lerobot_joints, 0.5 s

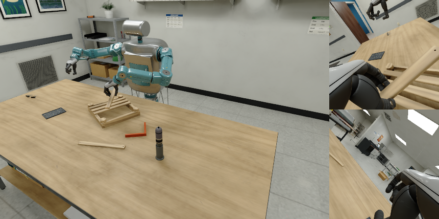R joints 55 73 -30 116 68 -49 19, 572 -321 262, 40 14 -91, 85 32 42, 28, tips 16 17 107, 17 76 108, 7 44 74. L joints 82 31 -65 90 90 -67 -6, 533 43 164, -19 -14 -97, -46 88 -3, 25, tips 15 -27 124, 23 -66 125, 6 -67 125. Torso joints 228. Base. Camera 1466 1030 761, -75 -45 -49, -50 86 -2
{"right_j1.pos": 55.3, "right_j2.pos": 73.3, "right_j3.pos": -30.5, "right_j4.pos": 115.6, "right_j5.pos": 67.7, "right_j6.pos": -48.6, "right_j7.pos": 18.8, "right_grip.pos": 29, "right_thumb_x.pos": 16.2, "right_thumb_y.pos": 17.1, "right_thumb_z.pos": 106.6, "right_index_x.pos": 16.6, "right_index_y.pos": 76.3, "right_index_z.pos": 107.5, "right_middle_x.pos": 6.6, "right_middle_y.pos": 43.7, "right_middle_z.pos": 73.7, "left_j1.pos": 81.8, "left_j2.pos": 30.7, "left_j3.pos": -64.8, "left_j4.pos": 90.4, "left_j5.pos": 90.3, "left_j6.pos": -67.3, "left_j7.pos": -5.7, "left_grip.pos": 26, "left_thumb_x.pos": 14.5, "left_thumb_y.pos": -26.5, "left_thumb_z.pos": 124.4, "left_index_x.pos": 23.5, "left_index_y.pos": -66.3, "left_index_z.pos": 125.4, "left_middle_x.pos": 6.1, "left_middle_y.pos": -66.7, "left_middle_z.pos": 125.0, "t1.pos": 227.7, "forward.pos": 0.0, "left.pos": 0.0, "turn_left.pos": 0.0}

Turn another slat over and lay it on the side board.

{"right_j1.pos": 55.3, "right_j2.pos": 73.3, "right_j3.pos": -30.4, "right_j4.pos": 115.7, "right_j5.pos": 67.7, "right_j6.pos": -48.6, "right_j7.pos": 18.9, "right_grip.pos": 29, "right_thumb_x.pos": 16.1, "right_thumb_y.pos": 17.8, "right_thumb_z.pos": 106.6, "right_index_x.pos": 16.6, "right_index_y.pos": 76.4, "right_index_z.pos": 107.5, "right_middle_x.pos": 6.6, "right_middle_y.pos": 43.8, "right_middle_z.pos": 73.8, "left_j1.pos": 81.5, "left_j2.pos": 23.7, "left_j3.pos": -64.5, "left_j4.pos": 76.1, "left_j5.pos": 97.7, "left_j6.pos": -76.8, "left_j7.pos": -42.5, "left_grip.pos": 11, "left_thumb_x.pos": 15.1, "left_thumb_y.pos": -33.4, "left_thumb_z.pos": 123.1, "left_index_x.pos": 23.0, "left_index_y.pos": -62.5, "left_index_z.pos": 124.6, "left_middle_x.pos": 6.7, "left_middle_y.pos": -62.8, "left_middle_z.pos": 123.8, "t1.pos": 227.7, "forward.pos": 0.0, "left.pos": 0.0, "turn_left.pos": 0.0}
